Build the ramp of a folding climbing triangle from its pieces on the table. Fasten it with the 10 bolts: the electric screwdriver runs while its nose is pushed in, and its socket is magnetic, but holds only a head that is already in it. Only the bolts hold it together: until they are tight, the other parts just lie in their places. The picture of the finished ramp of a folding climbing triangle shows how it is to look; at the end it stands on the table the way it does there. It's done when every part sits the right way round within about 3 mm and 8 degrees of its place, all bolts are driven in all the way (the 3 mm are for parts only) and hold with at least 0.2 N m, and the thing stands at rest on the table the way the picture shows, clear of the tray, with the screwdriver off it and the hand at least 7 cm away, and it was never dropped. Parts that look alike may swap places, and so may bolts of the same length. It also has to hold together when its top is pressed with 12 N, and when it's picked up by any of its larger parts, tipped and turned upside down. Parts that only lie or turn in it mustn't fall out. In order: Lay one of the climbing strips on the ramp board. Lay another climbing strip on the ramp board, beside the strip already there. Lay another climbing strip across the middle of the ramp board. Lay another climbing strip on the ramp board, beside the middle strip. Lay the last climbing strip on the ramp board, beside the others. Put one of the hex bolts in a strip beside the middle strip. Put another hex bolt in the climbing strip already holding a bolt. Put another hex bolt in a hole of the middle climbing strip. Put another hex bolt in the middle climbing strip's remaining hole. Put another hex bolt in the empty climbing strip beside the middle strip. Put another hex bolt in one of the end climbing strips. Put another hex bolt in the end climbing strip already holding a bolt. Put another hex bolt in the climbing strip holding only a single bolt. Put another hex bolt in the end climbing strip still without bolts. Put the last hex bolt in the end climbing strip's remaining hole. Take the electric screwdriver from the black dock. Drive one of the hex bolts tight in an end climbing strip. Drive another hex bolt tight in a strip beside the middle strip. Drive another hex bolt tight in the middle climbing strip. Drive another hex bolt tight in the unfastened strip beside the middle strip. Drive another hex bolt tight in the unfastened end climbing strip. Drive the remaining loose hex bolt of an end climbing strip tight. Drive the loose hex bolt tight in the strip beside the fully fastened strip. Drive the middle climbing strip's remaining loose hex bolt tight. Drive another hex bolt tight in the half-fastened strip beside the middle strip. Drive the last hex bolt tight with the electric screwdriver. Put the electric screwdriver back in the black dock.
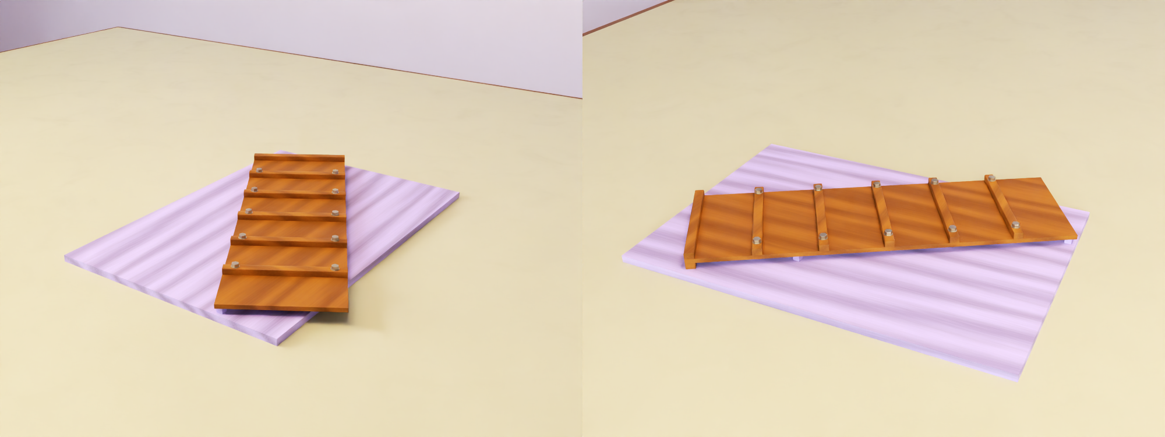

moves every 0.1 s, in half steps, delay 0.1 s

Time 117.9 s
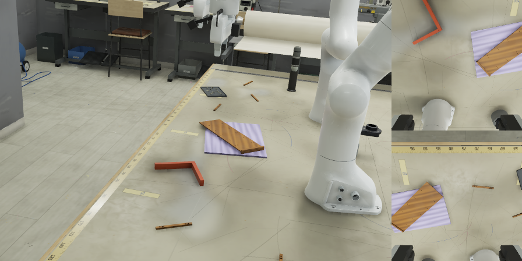C523 R513586731500600500524500597080e631517742 L525585617500600500523500597080e633516566

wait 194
L499502498
L497506491500498500500
L495514481500496500495
L490528463500494500500
L485542448500492500490
L479554431500490500500
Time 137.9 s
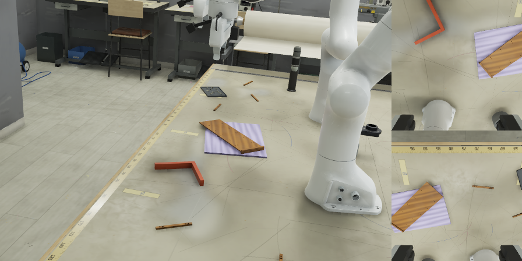C523 R513586731500600500524500597080e631517742 L524589611500600500520500598070e633516566

L475560422500490500495
L476564417500488500500
L478564419500486500495
L478560419499486503500
L476558419499488503495
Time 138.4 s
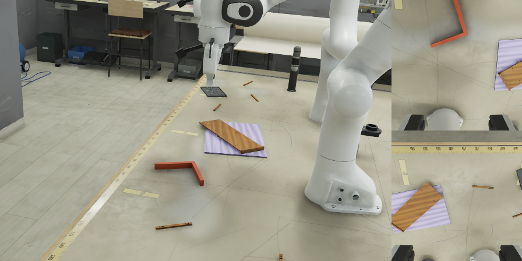C523 R513586731500600500524500597080e631517742 L517605590501600500509500600060e627515567

L472560419498488501500
L472562419500488500495
L472562419501488502500
L472562419499486503495
L472564421498486501500
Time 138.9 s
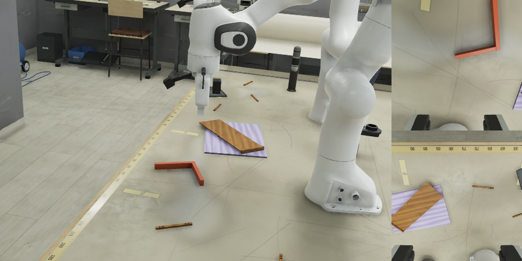C523 R513586731500600500524500597080e631517742 L510621569501600501498499600045e612514567

L472564421498488501495
L472562419498488501500
L472560419499486503496
L471562417499486503500
L472564414498488501494
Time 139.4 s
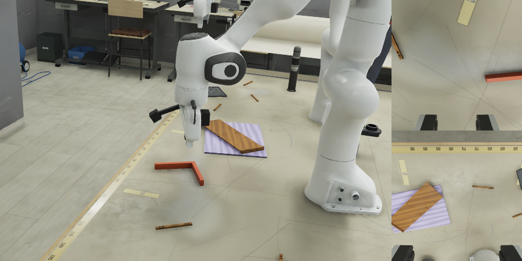C523 R513586731500600500524500597080e631517742 L503638548501600500486500599036e592517564

L471566417500488500500
L470564419499488503496
L472564421499486503500
L473562422498488501496
L477560427498488501500
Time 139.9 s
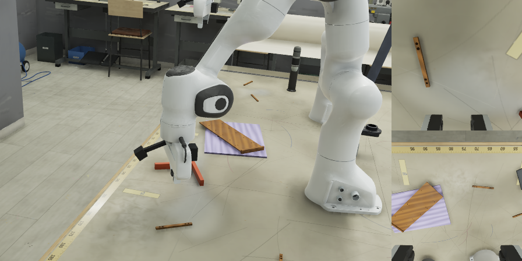C523 R513586731500600500524500597080e631517742 L496655526501600500474500597022e571526558

L481556437499490503500
L486552452499492503500
L489550470
L495546487500498500500
L500540494500500500503
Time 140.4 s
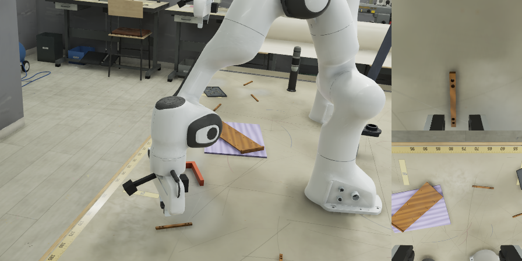C523 R513586731500600500524500597080e631517742 L492669513500600500468500595022e560536552

L499528498
L500518500
L500508500501500502495
hold
hold
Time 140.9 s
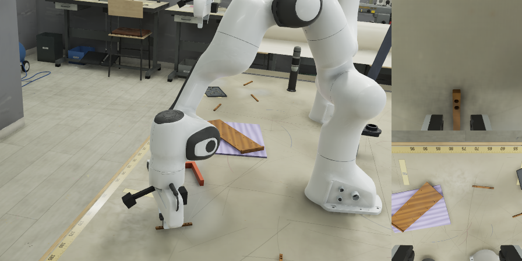C523 R513586731500600500524500597080e631517742 L492674513500600500468500595025e557538550

hold
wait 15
L500502500
L498506501
L498512501
L500514500
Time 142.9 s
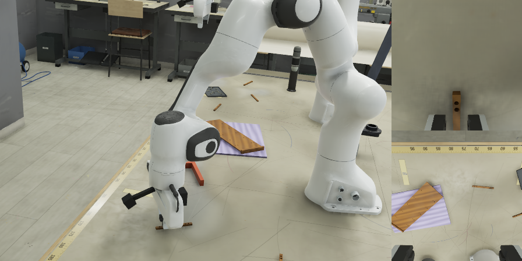C523 R513586731500600500524500597080e631517742 L492676513500600500468500595020e557539550

L502512499
L500508500
L500506500
hold
hold
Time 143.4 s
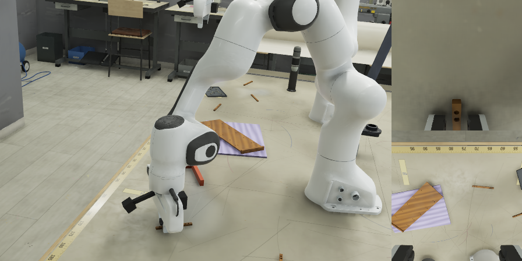C523 R513586731500600500524500597080e631517742 L492678513500600500468500595020e555540550

L500500500500500500480
hold
hold
hold
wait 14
R502504495496498501500 L500492500
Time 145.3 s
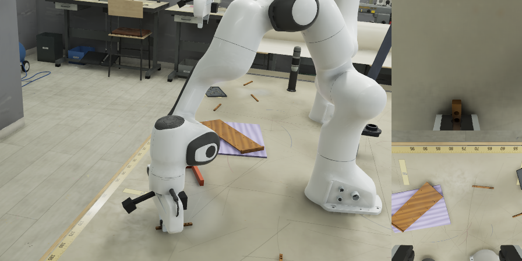C523 R513586731500600500524500597080e631517742 L492678513500600500468500595007e555540549

R505510490493496503493 L500480500
R511520477482492504500 L499460503
R518530461470486507486 L500442506
R522542445460480513500 L503438518504504499500
R527548434453478517493 L508448533509508497500
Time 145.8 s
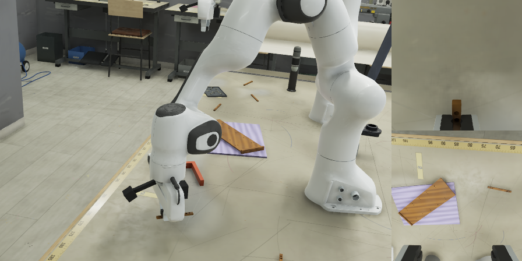C523 R516592723496598479513521597065e635516742 L492667514500600501469499595007e562533552

R529554429450476521500 L517462558518514496500
R529554429449478523492 L520470578524520495500
R529556429448480526500 L522476594528524496500
R529556429448480528492 L524476604531524497500
R529556429451482529500 L525474606533524498500
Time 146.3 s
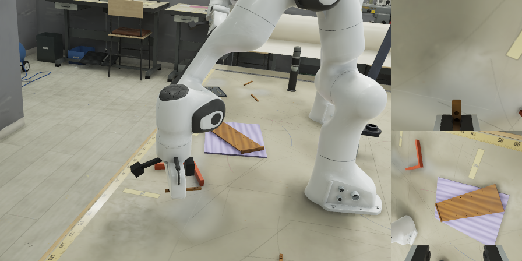C523 R524607704486576436484562577042e637515741 L498659535505598521486479597007e571526555

R528556432452484531493 L523472607533524498500
R528556432451486533500 L523474607534524500500
R530554431451486533492 L523474607535524502500
R532550431451490533500 L524474604536524504500
R529548436451492535495 L526470603536522504500
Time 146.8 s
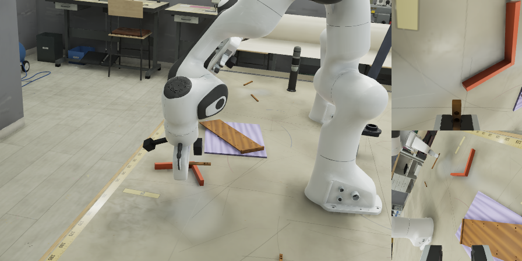C523 R531621686479536409454579541027e626519739 L504651563511587548508451587007e578522559

R525544442455496534500 L525470602536520506500
R522540449462498529500 L521472601535520508500
R517528460472500521500 L523474602535520508500
R510520475481500513500 L528472603536520510500
R504510488489500506500 L528472603537518512500
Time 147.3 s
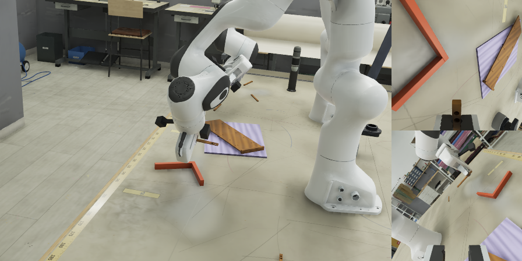C523 R536629674477502403435574517022e610527738 L511644589517570570527429565007e582520563

R503506497494500502503 L525472606537516512500
L523472607537514512500
L522472605537514512500
R500500500500500500495 L523474602537512514500
L525474602537510514500
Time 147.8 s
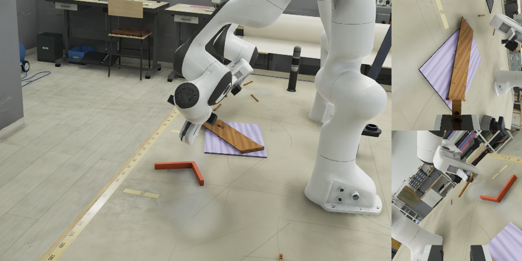C523 R537630673477500403434574515024e609528738 L517636617521547586544417535007e581520567

L527472601538508516500
L530470602538508516500
L530470602538506516500
L528474603538506516500
L526476599536504516500
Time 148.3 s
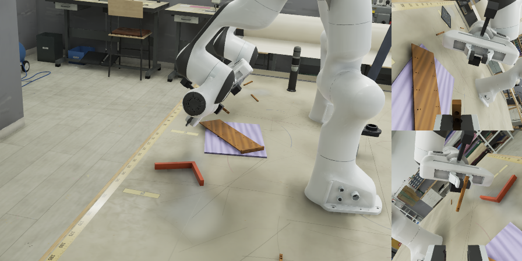C523 R537630673477500403434574515020e609528738 L525629643523519595558418503007e577522571

L524476593533502515500
L519480585528500513500
L515486575521500509500e473516508
L512492562512498504500
L512498549
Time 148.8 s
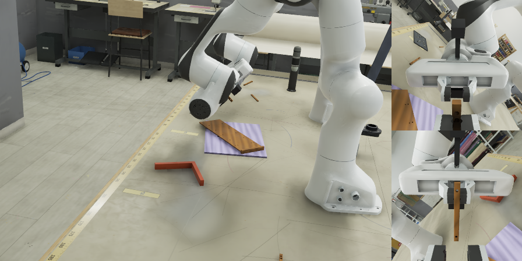C523 R537630673477500403434574515020e609528738 L530624664523500597566426485007e571526574

L506502534
L502502523
L500502511500500500500
hold
hold
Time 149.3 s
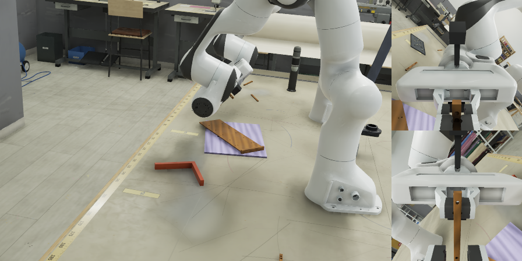C523 R537630673477500403434574515020e609528738 L531625669523500597565426485007e569527575

L500500500
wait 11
R499500498
R498500494
R496502489502500499500
R496502484
R496500482
R496500482499502498500
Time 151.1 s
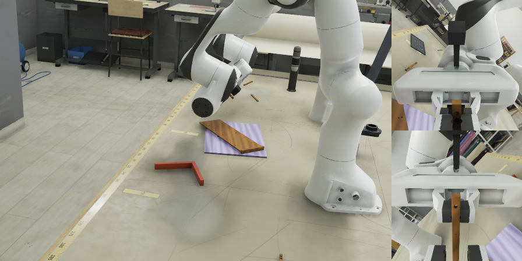C523 R536630671477501403434574516020e608528737 L531625669523500597565426485007e570527575

R497498486
R498498490502500499500
hold
R499500496
R499500498500502500480
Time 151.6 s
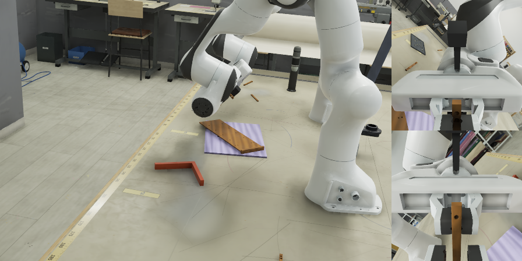C523 R535630668477501403435574516020e608528736 L531625669523500597565426485007e570527575

hold
hold
hold
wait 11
L500500500500500500515
hold
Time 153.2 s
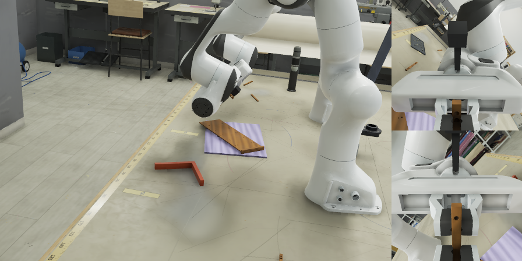C523 R535630668476501403435574517006e609528736 L531625669523500597565426485007e570527575

hold
hold
R501500502 L499500498
R501500508 L498500490
R504500516500498500500 L495500476
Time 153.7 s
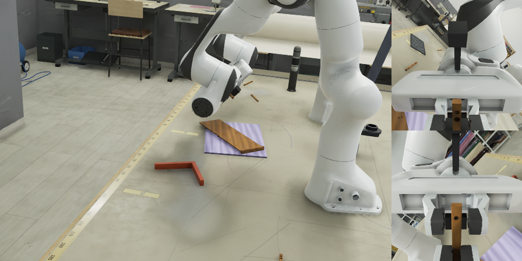C523 R535630668476501403435574517006e609528736 L531625668523500597565426485022e570526575

R507504514502494495500 L488500456
R509508507508490488500 L483498438497500499500
R513516495515482477500 L477498427492500496500
R516522486523476470500 L474496424486500490500
R518530480532472465500 L470494419474500482500
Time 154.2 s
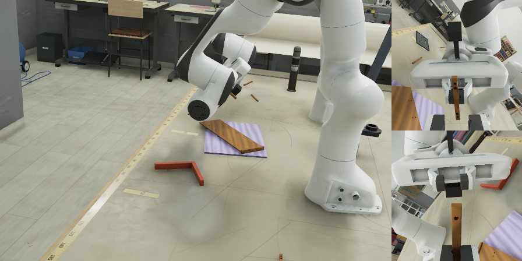C523 R538633669489514402445582517006e609527736 L526624653522505597563423489022e574524571

R520532480539470462500 L469488418466498477500
R523534476546472464500 L469484411459494475500
R524536474550474468500 L472486408455492472500
R524538472554476473500 L477484404453488471500
R524542474558480478500 L484486399453486473500
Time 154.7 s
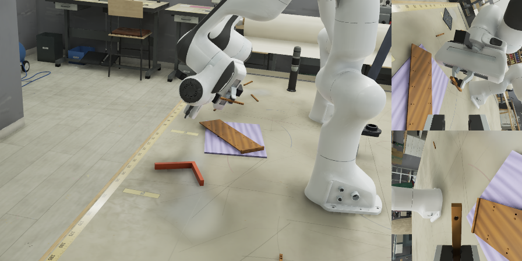C523 R544643663523551417466584542006e609529730 L519621629521534592541412523022e589517571

R526540471563482485500 L490486399454484474500
R527540471566484493500 L496488399454482474500
R527542471566488501500 L503486399457480476500
R527544471566490510500 L508486397458480479500
R527546471562492522500 L517488396459478481500
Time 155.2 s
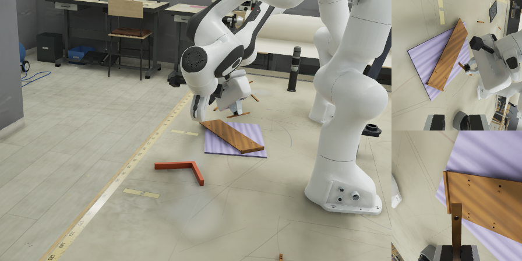C523 R551654656534586462463550579006e611531718 L518617602517563576514423562022e605514572

R526546471557494532500e533508434 L524486397459476481500e561500526
R524544472546494538500 L528486398460474483500
R521542475536494540500 L532484398461474487500
R516542481521496533500 L536486401463474488500
R512542487511498524500 L539486404464474490500
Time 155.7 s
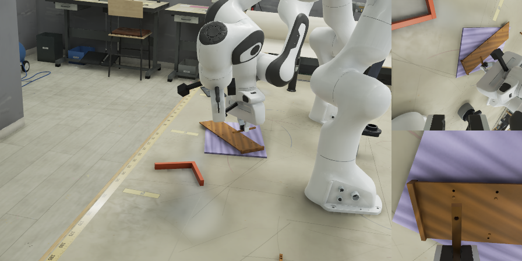C523 R556665650506600498452504588006e619534703 L526614576511584553486448584022e621515580

R505542496 L542486405464474490500
R504536499501498504500 L543484405465472492503
R500526504 L548488405468472495500e539520552
R501518504 L552488406469472497500
L553490408469472497496
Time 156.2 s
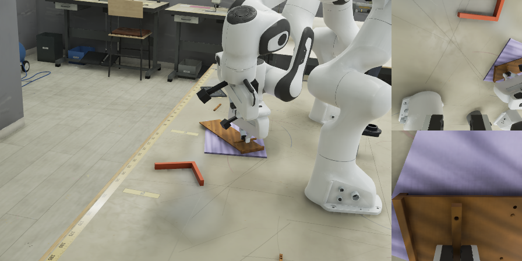C523 R556673649500600501451500587006e617538699 L538610551506595530461475589025e632520591

L554490409471474498500
L556488409472474500500
L558486410473474502500
L553486420475476501500e504524550
L546488436479480501500
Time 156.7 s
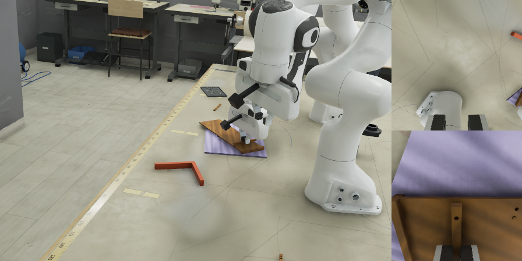C523 R557673649500600500451500587006e617538699 L552607528501600508440495580021e636526603

L534492453485486501500
L521494471490492502500
L510496486
hold
hold
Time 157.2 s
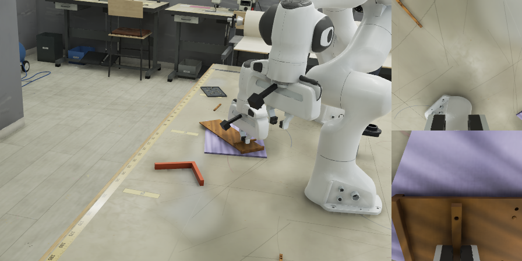C523 R557673649500600501451500587006e617538698 L557606521500600500435500576021e636528607

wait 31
R500502500501500502500
R500506500
R500508500
R498506501
hold
